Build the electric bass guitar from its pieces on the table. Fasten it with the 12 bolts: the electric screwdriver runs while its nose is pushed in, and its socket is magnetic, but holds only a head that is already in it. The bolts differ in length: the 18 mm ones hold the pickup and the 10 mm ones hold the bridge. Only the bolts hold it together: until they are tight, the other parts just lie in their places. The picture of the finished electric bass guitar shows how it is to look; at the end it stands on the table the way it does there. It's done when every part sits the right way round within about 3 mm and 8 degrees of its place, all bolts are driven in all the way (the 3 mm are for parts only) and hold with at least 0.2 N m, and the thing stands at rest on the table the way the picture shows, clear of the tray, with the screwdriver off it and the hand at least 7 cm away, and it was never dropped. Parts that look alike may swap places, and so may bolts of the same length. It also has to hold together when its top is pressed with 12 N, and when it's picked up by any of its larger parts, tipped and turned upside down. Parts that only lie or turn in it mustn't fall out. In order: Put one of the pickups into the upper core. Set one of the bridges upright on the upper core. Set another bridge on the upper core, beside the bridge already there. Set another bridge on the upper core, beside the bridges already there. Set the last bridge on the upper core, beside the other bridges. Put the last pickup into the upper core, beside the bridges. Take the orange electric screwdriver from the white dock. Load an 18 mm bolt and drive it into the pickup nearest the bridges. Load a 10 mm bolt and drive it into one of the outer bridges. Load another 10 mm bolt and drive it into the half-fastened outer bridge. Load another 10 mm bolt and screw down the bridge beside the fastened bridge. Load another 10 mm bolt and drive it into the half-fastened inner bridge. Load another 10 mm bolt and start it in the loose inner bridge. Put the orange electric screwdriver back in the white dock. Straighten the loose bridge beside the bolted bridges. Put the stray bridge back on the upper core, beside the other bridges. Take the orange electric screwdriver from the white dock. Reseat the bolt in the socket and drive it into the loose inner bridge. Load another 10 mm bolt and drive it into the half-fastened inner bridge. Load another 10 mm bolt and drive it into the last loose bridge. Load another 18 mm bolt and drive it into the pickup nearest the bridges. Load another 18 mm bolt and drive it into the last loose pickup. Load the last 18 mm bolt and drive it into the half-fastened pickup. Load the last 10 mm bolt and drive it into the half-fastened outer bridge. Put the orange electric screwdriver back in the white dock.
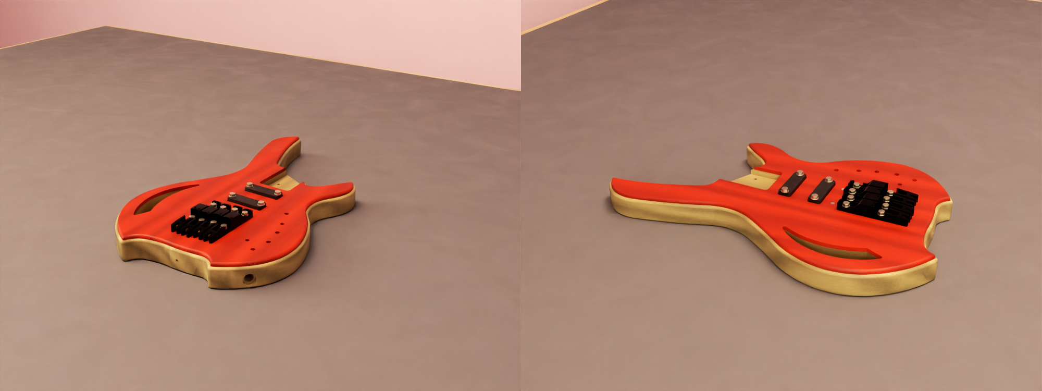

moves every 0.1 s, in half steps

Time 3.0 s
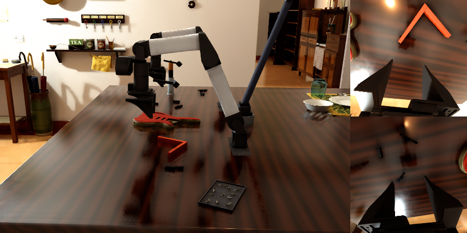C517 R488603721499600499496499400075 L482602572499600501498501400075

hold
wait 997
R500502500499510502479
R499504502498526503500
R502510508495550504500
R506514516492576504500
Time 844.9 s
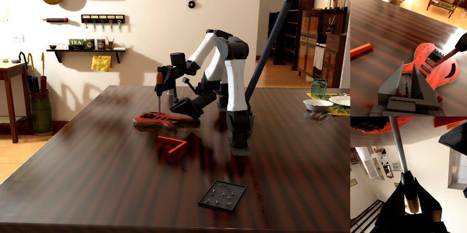C517 R483593642448511415585503448029 L499613623420555478475502597024

hold
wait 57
R494478498
R497478498
R497476498
R498476499
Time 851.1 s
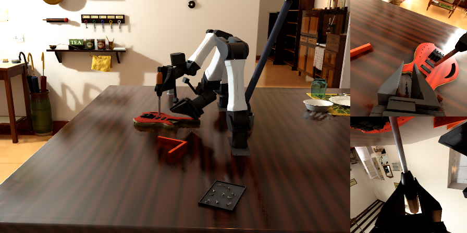C517 R483593642448510415585504448029 L499613623420555478475502597024

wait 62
R497478498
hold
hold
R497478498
hold
hold
hold
hold
hold
hold
hold
hold
hold
hold
hold
hold
hold
hold
hold
hold
hold
hold
hold
hold
hold
hold
hold
hold
hold
hold
hold
hold
hold
hold
hold
hold
hold
hold
hold
hold
hold
hold
hold
hold
hold
hold
hold
hold
hold
hold
hold
hold
hold
hold
hold
hold
hold
hold
hold
hold
hold
hold
hold
hold
R498478496
hold
hold
hold
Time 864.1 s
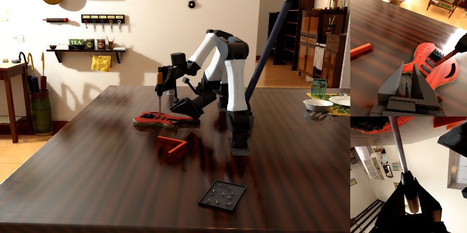C517 R483593642448510415585504448029 L499613623420555478475502597024

hold
hold
R494478498
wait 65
R497484498497500508500
R498494499498500503500
R502512501501500498500
R504532505504500491500
R510550507507500486500
R515568510512500479500
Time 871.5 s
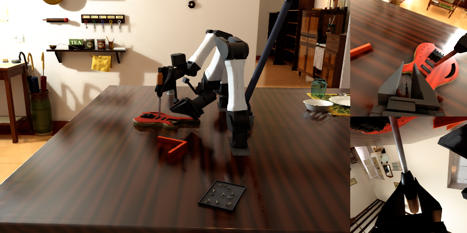C517 R483594642448510415585504448029 L499613623420555478475502597024

R519576511514500476500
R520578514517500473500
R520578514
R520576514517502473500
hold
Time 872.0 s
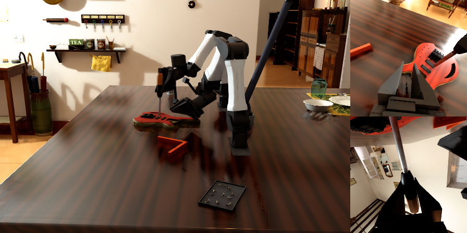C517 R483595642449510415586503449029 L499613623420555478475502597024

R518574513
hold
R516572511
hold
hold
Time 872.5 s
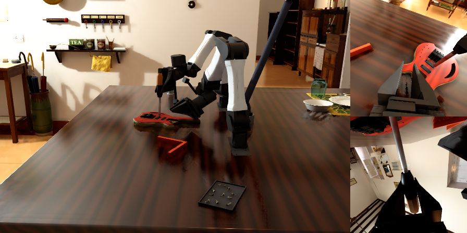C517 R483596642448510415586503448029 L499613623420555478475502597024

hold
R518572513
hold
hold
hold
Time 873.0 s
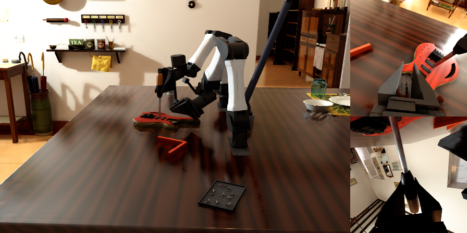C517 R483596642448510415586503448029 L499613623420555478475502597024

hold
hold
hold
hold
hold
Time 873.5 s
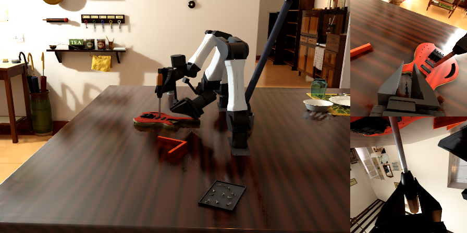C517 R483596642448511415586503448029 L499613623420555478475502597024

hold
hold
hold
hold
hold
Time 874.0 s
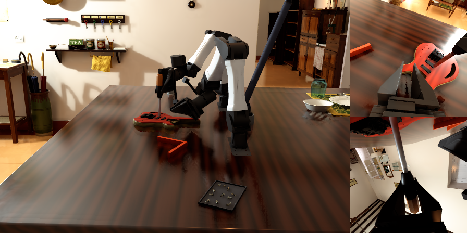C517 R483596642448511415585503448029 L499613623420555478475502597024

hold
hold
hold
hold
hold
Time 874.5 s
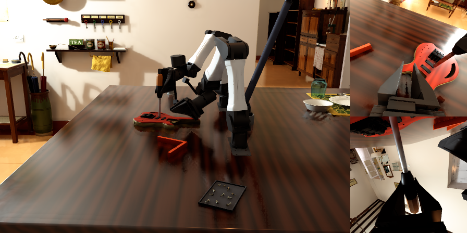C517 R483596642448511415585503448029 L499613623420555478475502597024

hold
hold
hold
hold
hold
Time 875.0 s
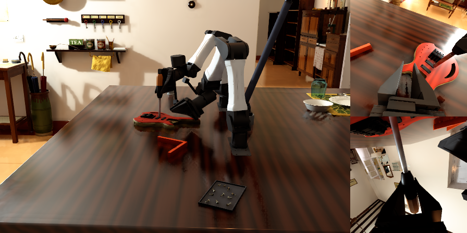C517 R483596642448511415585503448029 L499613623420555478475502597024

hold
hold
hold
R518566513
hold
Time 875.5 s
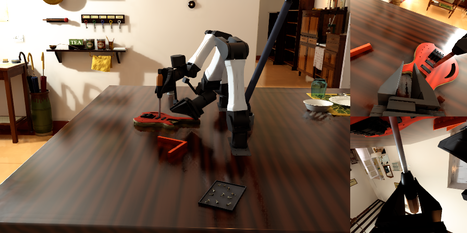C517 R483596642448511415585503448029 L499613623420555478475502597024

hold
hold
hold
hold
R518568513
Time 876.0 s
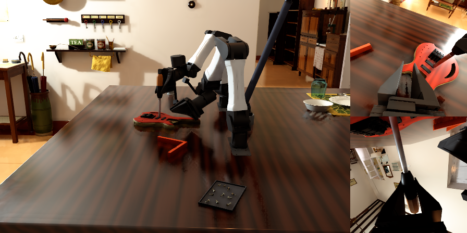C517 R483596642448511415586503448029 L499613623420555478475502597024

R520570514
R520570514
R520570514
R520570514
R519570515517502473500
R519570515
hold
R520572514
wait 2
R521572515
hold
R520572514
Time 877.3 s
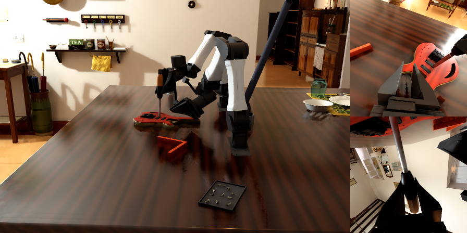C517 R483597642448510415586503448029 L499613623420555478475502597024

hold
R520574514
hold
hold
R520574514
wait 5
R521574512
hold
R519570511
R516560511514502476500
R512544511511502481500
R507522507508502488500
R501504503505500493500
R497496501502500497500
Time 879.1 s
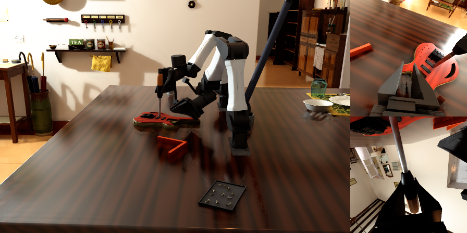C517 R483596642448510415585503448029 L499613623420555478475502597024

R497492498502500501500
R498494499
hold
hold
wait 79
L500500500500500500488
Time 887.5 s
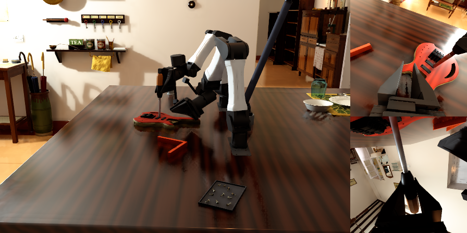C517 R483595642448510415586504448029 L499613623420555478475502597024

R498494499499500502500 L503504485505492496500
R497490501498500503500 L507510461513476492500
R496480499495500507500 L512514426524454490500
R495466497494500513500 L519518389534432487500
R496458495493498514500 L525520362541414487500
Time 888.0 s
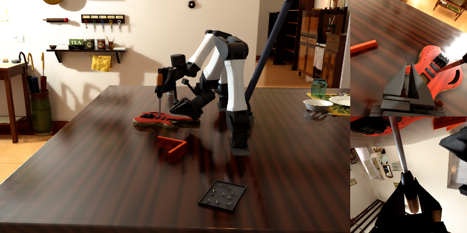C517 R483595642448510415585504448029 L498614616425559471461496592012

R496452495490498518500 L528520347545402487500
R496452495490496518500 L532520345547398491500
R497452493491492516500 L534518349546396493500
R497452493493490517500 L538516354546398497500
R498448492493488517500 L540516358544398499500
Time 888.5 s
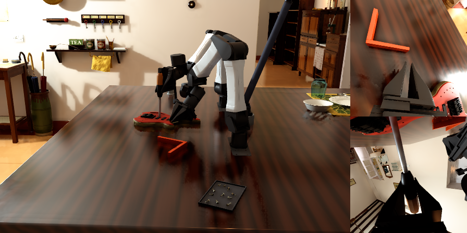C517 R483593642449509414586504449029 L500616589451572451417478551012

R497452493 L542516362543400501500
R496458495 L545518365541400504500
L544518370541400507500
L542516376541400511500
L540514379540400513500
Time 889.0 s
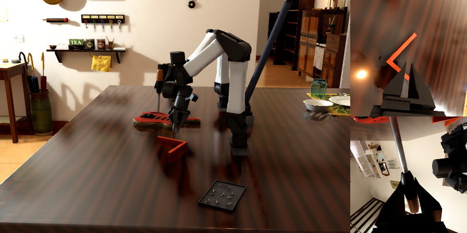C517 R482589642452506413587507452029 L506617561480583447406469486012

L542512380537402516500
L543514381537400516500
L548516385535400517500
R497476498 L550516386535398517500
L551514387532396517500
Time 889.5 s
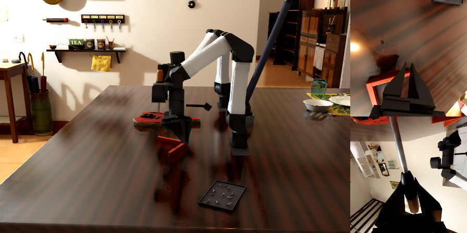C517 R483590642452507413588506452029 L515618536503591459439469427012

L551510387531392519500
L552506390530392521500
L555506397528390519500
L556506402527390521500
L556506405527388521500
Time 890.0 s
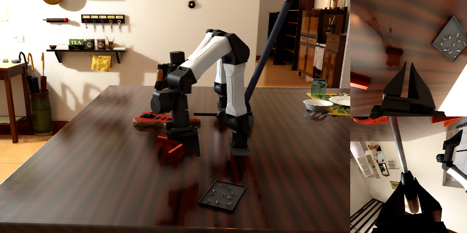C517 R482590642452507413588506452029 L525619510513597478504478403012

L554506408527386521500
L552504407527384521500
L551502409524384522500
L552502414522390520500
L553504417518398520500
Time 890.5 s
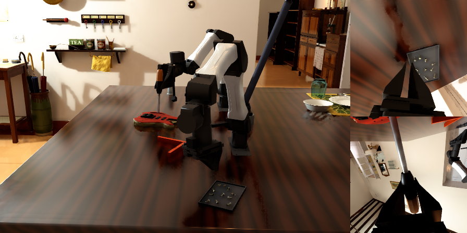C517 R482590642452507413588506452029 L536619487507600496569492428012

L545512429515418517500
L533520445508442513500
L518524466506464509500
L506522487
L498516499
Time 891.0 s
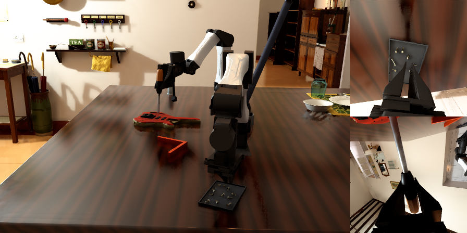C517 R482589642452507413588506452029 L543623475500600501590501457012

L496510502
hold
hold
hold
hold
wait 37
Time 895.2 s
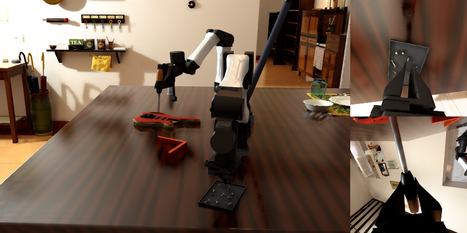C517 R482589642452507413588507452029 L543624476499600502591501458012

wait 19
L495504497
L492508494
L490512493
L487518494
L489520495
L491520496
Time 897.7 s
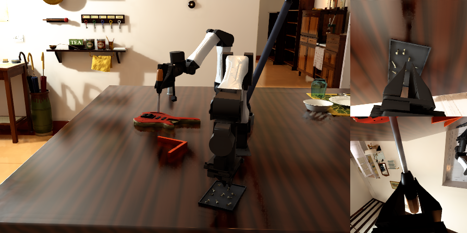C517 R482589642452507413588507452029 L542625475500600502591501458012

L492520497
L495518497
L495516497
L497516498
L498516496
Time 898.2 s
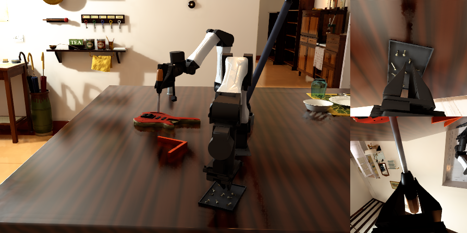C517 R482589642452507413588507452029 L542628475499600502591501458012

L499516497
L499514497
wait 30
L496504499
L496502499
hold
L497502501499500502497
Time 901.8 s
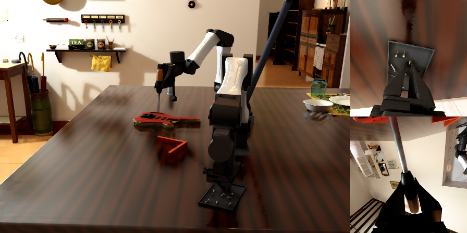C517 R482589642452507413588507452029 L542629475499600502591501458012

hold
L496502499501500503497
hold
L494502501501500503497
hold
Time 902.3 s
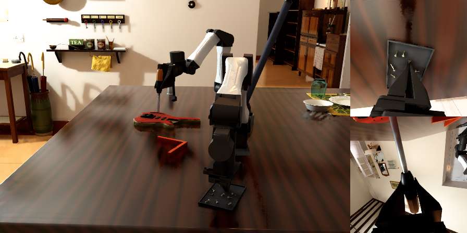C517 R482589642452507413588507452029 L542629475499600502591501458002

hold
hold
hold
L497502501502498501506
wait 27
L498502503
L500496507
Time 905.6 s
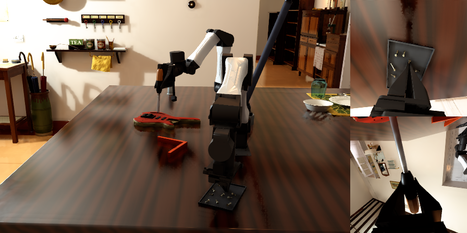C517 R482589642452507413588507452029 L542629475499600502591501458002

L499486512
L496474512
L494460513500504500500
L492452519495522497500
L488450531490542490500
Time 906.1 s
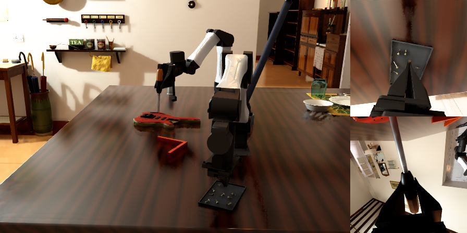C517 R482589642452507413588507452029 L541624477499600500590501455002

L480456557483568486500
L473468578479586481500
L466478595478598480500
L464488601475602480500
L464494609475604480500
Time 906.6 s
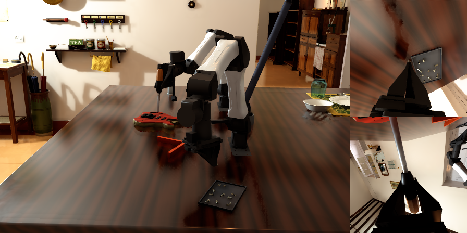C517 R482589642452507413588507452029 L534619497506599490555488417002

L469498612474606482506
L473500613474606482500
L476502612474606482500
L475502609472606481500
L473504605472606481500
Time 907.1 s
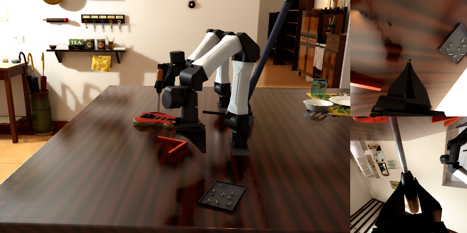C517 R482589642452507413588507452029 L529620523504596474490474404002

L469500600472606481500
L466498595471606482500
L459492594469606481500
L456486596468606480500
L447482597466606479500
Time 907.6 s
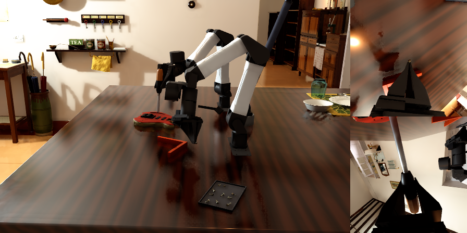C517 R482589642452507413588507452029 L521620545490592461429466438002

R499482497497498508500 L442478598463604479500
R503484495499494504500 L438472603462604481500
R510484490503488499500 L435466608461602483500
R515476474506474492500 L434462617460600487500
R520464458509458487500 L436462621459598489500
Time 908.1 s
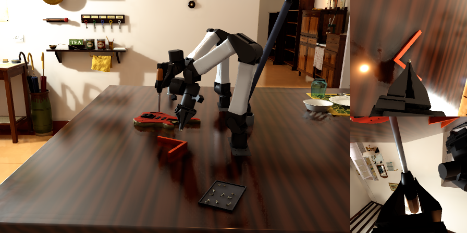C517 R483587640456509410590505457029 L509616568471585457405468501002

R525450442511442481500 L437464626460594492500
R533444431510428475500 L436464631460592494500
R541440426508420471500 L437466636459590496500
R545434424506418470500 L441470642460588499500
R541434431502422472500 L446472645458586500500
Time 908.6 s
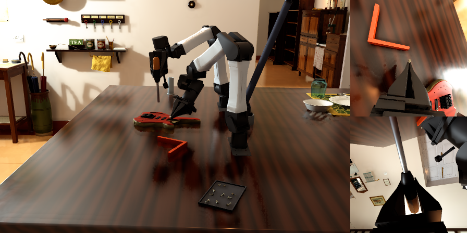C517 R483572626493514401600498493029 L499612594451578461421478557002

R531438441499432477500 L451476648459586503500
R524462458497450483500 L457478653459584506500
R514488476497466491500 L461480651463580508500
R508508488 L466484637467568509500
R499514497 L469490612474556509500
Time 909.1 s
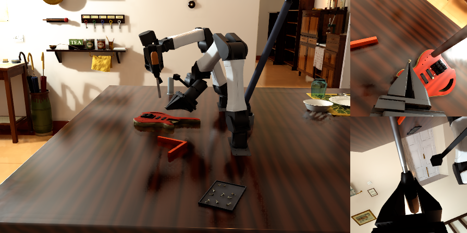C517 R483568619517513402598490516029 L494610620434570473456493590002

R497512501 L473500571481536506500
R501508503 L476510535488520504500
L479510512
R505498503 L483508503
L487504501
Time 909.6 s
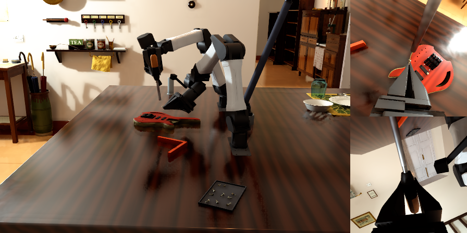C517 R483570620519513403598489517029 L490611625431568477466498594002

hold
hold
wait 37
R504494498497496505500
R505500496499496502500
R505508496500498500500
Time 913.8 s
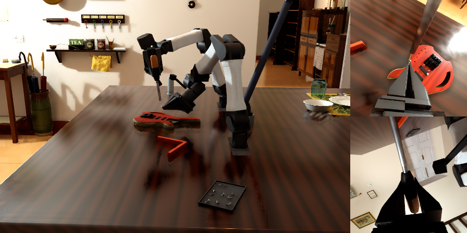C517 R483570620519513403598489518029 L490612626430568477467498594002

R505516496502498497500
R505522496502500497500
R504522498502500497500
R502518497502500497500
R501510496
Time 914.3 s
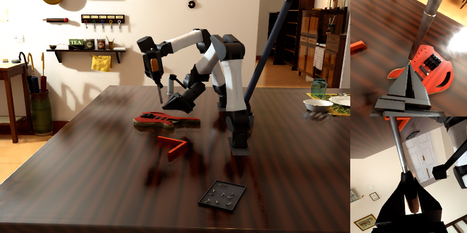C517 R484574619520515403597485517029 L490612626430568477467498594002

hold
R499502497
hold
hold
hold
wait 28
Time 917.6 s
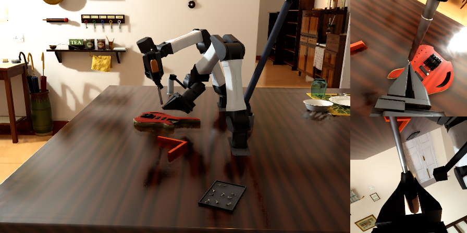C517 R484575619519515403597485517029 L490612625430568477467498594002

L497500501499500502490
R497498498
hold
R496502499
R497502501 L497498501
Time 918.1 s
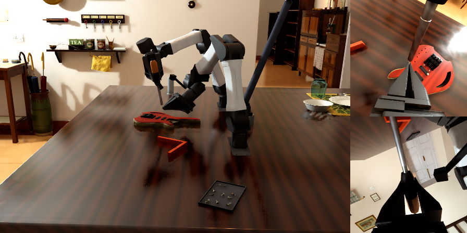C517 R484576619519515403597484517029 L490612625431568477467498594001

R497504501
R498504499
R497504498 L497496501
R497502498 L496494502499500504500
R496502499498498503500 L494490501
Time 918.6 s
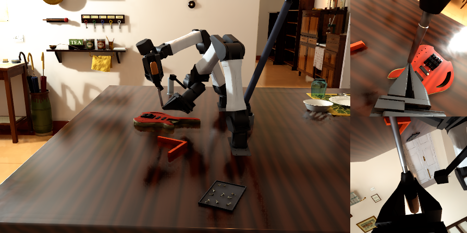C517 R483578620519516403597483516029 L490612625430568477467498594001

R496506499500498500500 L494486501500500507500
R499510502502496494500 L493482500502500508500
R503516502505496486500 L493480500500498510500
R505520503507496476500 L491478499
R503522502511496466500 L491478499500498510500
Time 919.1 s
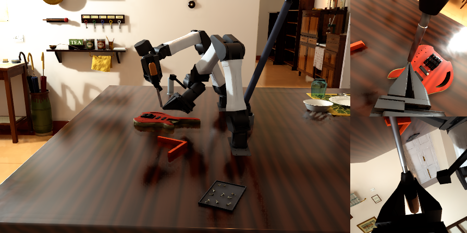C517 R482579619521516403596480517029 L490611626430568477467497594001

R498524499514496456500
R495524497516496448500
R495524497518494446500 L490478498499498512500
R493524495518494446500
R495522497515494450500
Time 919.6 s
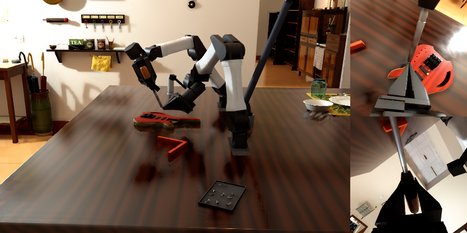C517 R477581617525517405590460516029 L490612626431568478467497594001

R497520498514494456500
R497514498508496467500
R500510500
R506506502503496482500
hold
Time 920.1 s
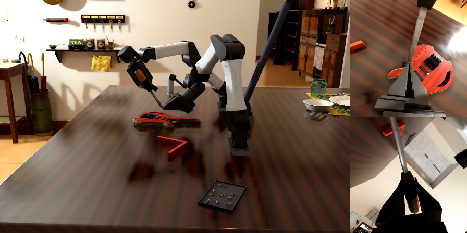C517 R474583616528518406584448515029 L490612626431568478467497594001

R510504502
hold
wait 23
L490480498500498510500
R510502500500498493500 L491482499
R508500498499498494500 L494488498501498506500
